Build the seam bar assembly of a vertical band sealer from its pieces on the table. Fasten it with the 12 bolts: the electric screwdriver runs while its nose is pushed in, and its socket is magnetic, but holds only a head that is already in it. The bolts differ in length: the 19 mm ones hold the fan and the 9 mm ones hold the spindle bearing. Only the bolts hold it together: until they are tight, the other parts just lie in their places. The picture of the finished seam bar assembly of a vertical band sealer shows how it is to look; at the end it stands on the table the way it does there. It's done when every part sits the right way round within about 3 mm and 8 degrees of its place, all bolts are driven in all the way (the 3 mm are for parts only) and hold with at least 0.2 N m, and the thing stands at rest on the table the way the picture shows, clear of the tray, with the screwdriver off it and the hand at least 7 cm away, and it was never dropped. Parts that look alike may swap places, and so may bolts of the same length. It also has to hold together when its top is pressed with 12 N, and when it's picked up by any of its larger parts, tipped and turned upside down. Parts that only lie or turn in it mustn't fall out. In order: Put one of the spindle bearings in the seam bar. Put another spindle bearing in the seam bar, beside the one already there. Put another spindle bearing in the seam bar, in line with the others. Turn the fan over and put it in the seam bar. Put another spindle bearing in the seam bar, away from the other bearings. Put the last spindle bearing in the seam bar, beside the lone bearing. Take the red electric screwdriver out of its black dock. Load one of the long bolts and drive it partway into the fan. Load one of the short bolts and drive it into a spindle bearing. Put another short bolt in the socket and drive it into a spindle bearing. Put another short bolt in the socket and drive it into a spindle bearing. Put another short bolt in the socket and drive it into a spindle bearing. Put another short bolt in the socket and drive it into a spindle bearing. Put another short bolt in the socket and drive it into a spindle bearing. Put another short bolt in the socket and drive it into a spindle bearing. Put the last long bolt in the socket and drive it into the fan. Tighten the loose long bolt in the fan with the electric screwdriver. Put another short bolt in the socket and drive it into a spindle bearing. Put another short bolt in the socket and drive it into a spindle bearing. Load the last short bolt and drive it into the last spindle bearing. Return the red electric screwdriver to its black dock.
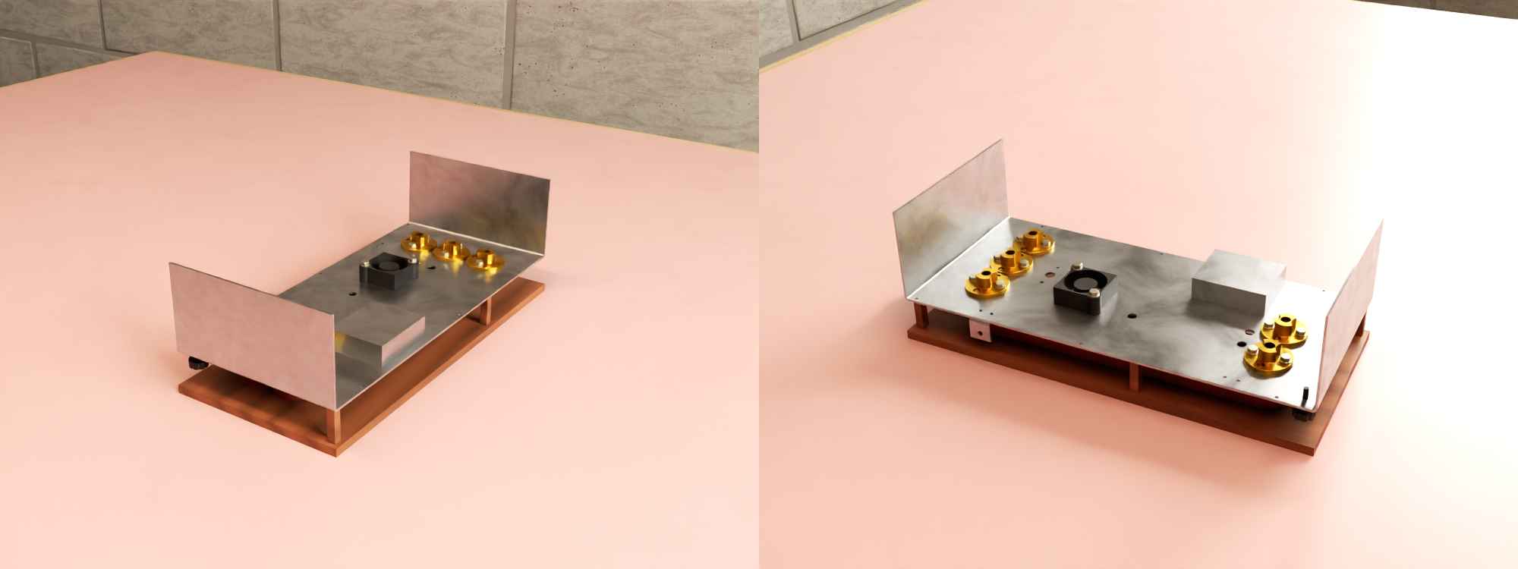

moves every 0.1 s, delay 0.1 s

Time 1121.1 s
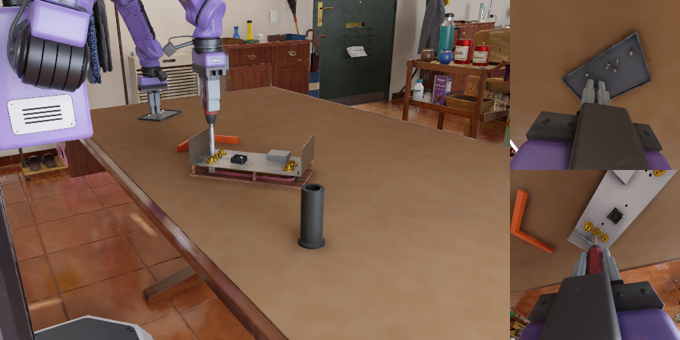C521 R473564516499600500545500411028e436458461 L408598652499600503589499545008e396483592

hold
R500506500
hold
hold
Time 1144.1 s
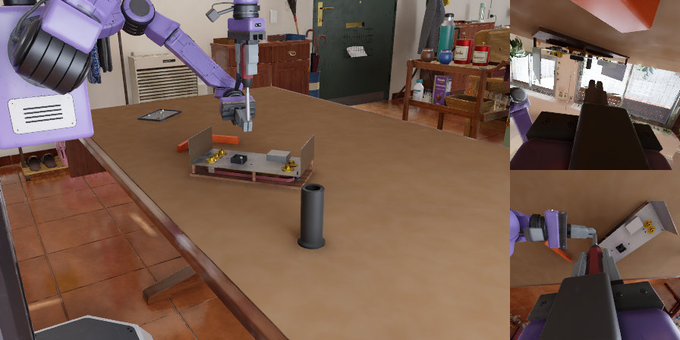C521 R495547540500600500567500425028e451469472 L494581540529527408596500530002e415512589

R500499500500476500500
R500498500500476500500
R500498500500476500500
R500499500500476500500
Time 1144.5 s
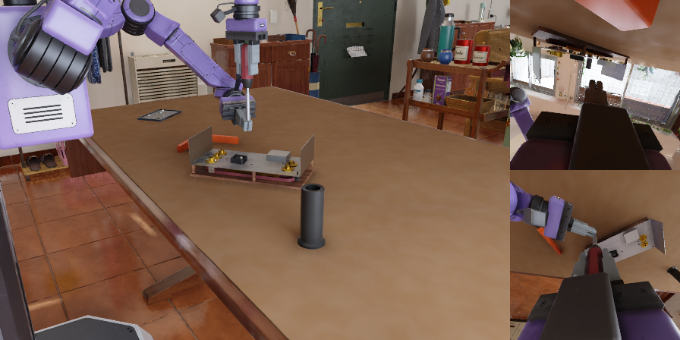C521 R495547540500600500584500446028e454469470 L494581540529526408596500530001e415512589

R500499500500476500500
R500499500500476500500
R500499499500476500500
R500499500500476500500
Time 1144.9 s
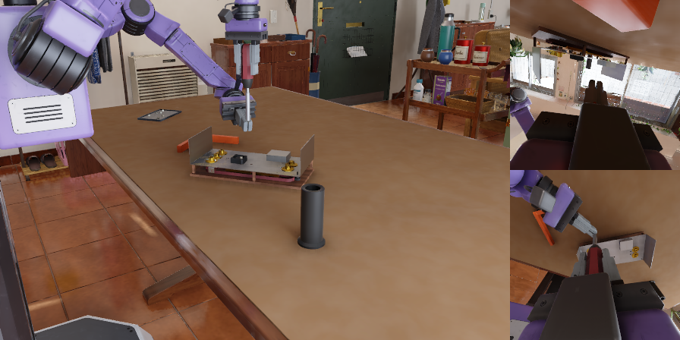C521 R495548540499600500596501471028e456470469 L494581540529526408595500530001e415512589

R500499500500476500500
R500499500500477500500
R499498500500477499500
R499498499500476499500e510504492
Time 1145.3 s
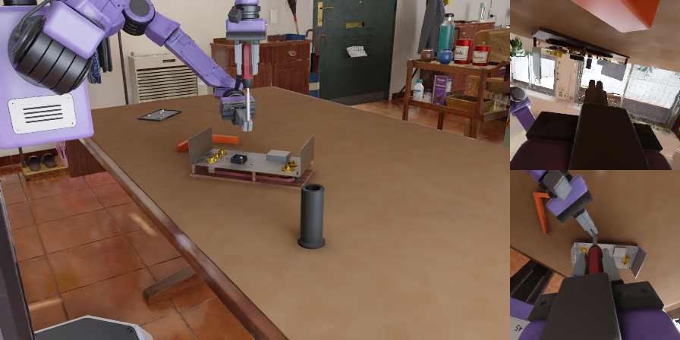C521 R495548540499600499600501498028e459471467 L494581540529526408595500530002e415512589

R499499499500476499500
R500499499500478500500
R500499500500481500500
R500499500500487500500
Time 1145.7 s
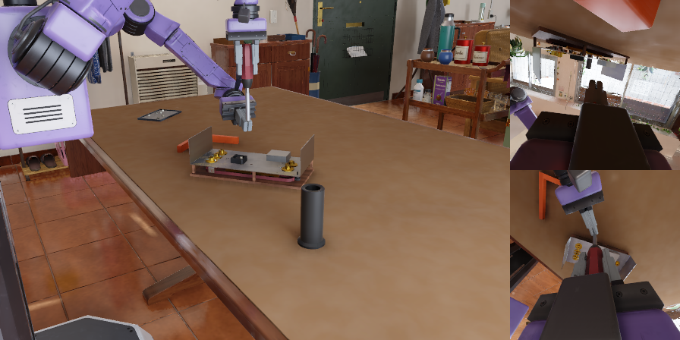C521 R495548540500600500597500523028e462473465 L494581540529527408596500530001e415512589

hold
hold
hold
hold
hold
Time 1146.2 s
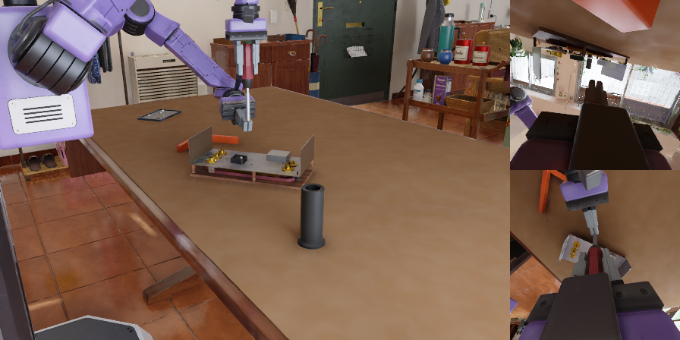C521 R495548540500600499596500529028e463473465 L494581540529527408596500530002e415512589

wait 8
L500500499500501500514
L500500499500501500508
hold
hold
hold
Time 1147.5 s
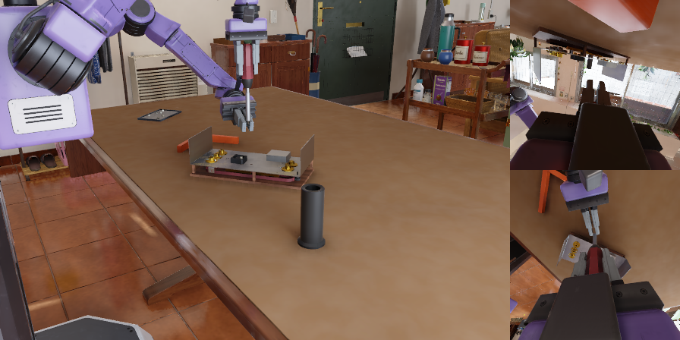C521 R495548540500600500596500529028e463473465 L494581540528527408596500529009e415513589

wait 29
L499499502
L498499504
L497500507
R500497500 L496501510
R500495499500501500500 L494501517501499500500
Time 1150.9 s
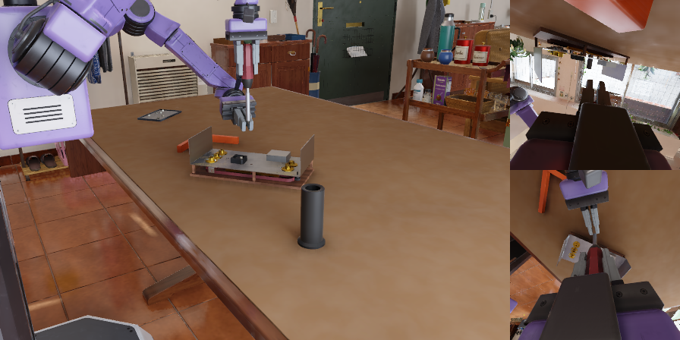C521 R495548540500600500596500529028e463473465 L494581541528527408596500529009e415512589

R499493499500503500500 L492501524502498501500e494494506
R497494496500508500500 L490502534506497502500
R494496493500514500500 L488504541509495503500
R491499489500522500500 L486505551513493504500
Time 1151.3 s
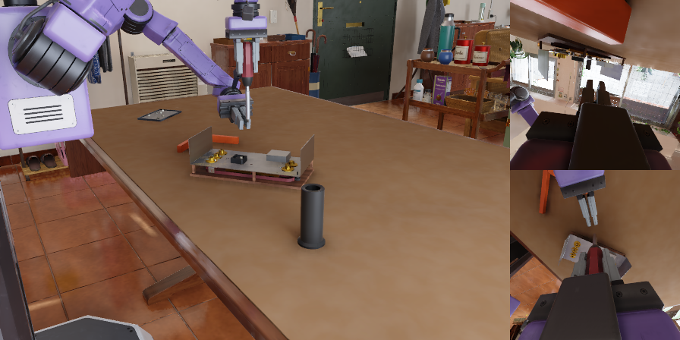C521 R494546539500600499597500524028e461472464 L491582550530530409595500531009e412509592

R488503486500529500500 L482506559515491505500
R486507483500535500500 L479507564517491507500
R486510481500538500500 L477507566518490508500
R486511480500539500500 L474508566518490509500
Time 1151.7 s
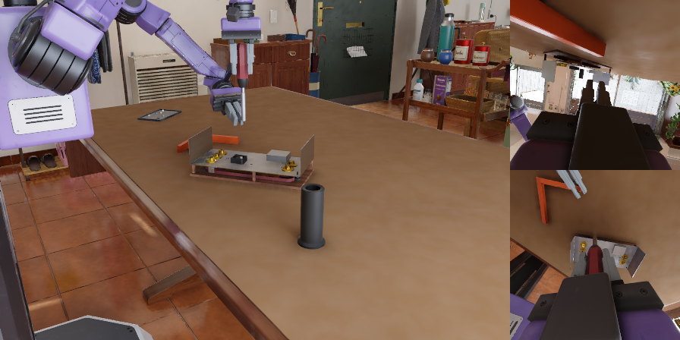C521 R491548535500600500600500492028e456467462 L485584569536547419592500540009e406502595

R486510480500540500500 L472509565518490509503e486474500
R485510481500540500500 L469508563518490510503
R485511482500540501500 L466507562518490510496
R485511482500539501500 L463506561518490511500
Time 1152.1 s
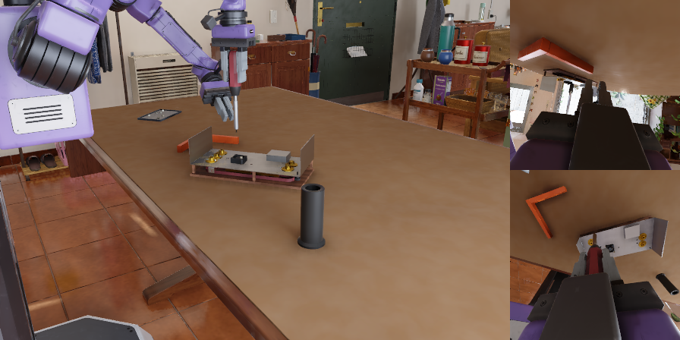C521 R486551528500600500586500449028e448462461 L476587590538565434586500551012e401493595

R485511483499538500500 L460506560517490511500
R487511484499534500500 L457505559517490512500
R490512487499528500500 L455505557516490512500e495483491
R493512491500519500500 L453505555516490513500
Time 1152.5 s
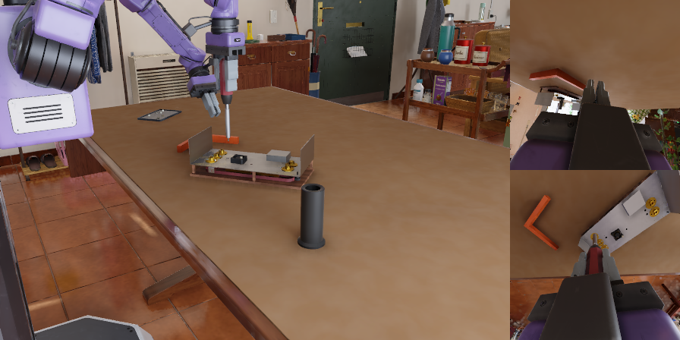C521 R481555523499600500557500418028e441459462 L464589609536580453580500560007e398487594

R496512494500512500500 L452505554516490513500
R499510497 L450505553516490514500
R499507499 L448504551515489514500
R499504500 L446505548514489515500
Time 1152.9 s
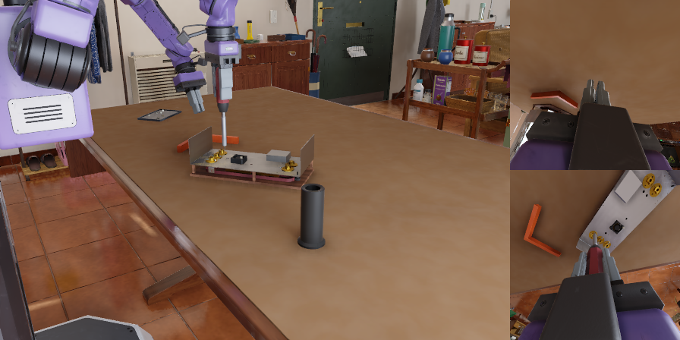C521 R480559521499600500545500411028e440459463 L448591627528592471572500569007e397484592

L445505545514490515500
L442505543514490516500
R500500499 L439505541513490516500
L441506537512491515500
